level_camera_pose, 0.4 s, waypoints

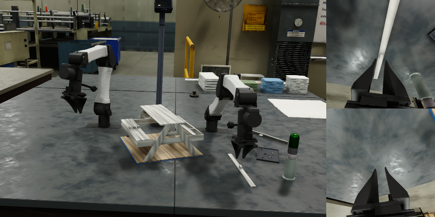R -396 438 1485, -7 97 -23, 93 -2 -37, 23. L 332 533 1215, 2 99 -16, 100 0 8, 24. Camera 589, 1 27 96, 100 -3 0
R401610621493597477593498463023 L583633554502599484600500508024

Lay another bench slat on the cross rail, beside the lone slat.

R395611625493597476596500471023 L584636551502598482600500509024
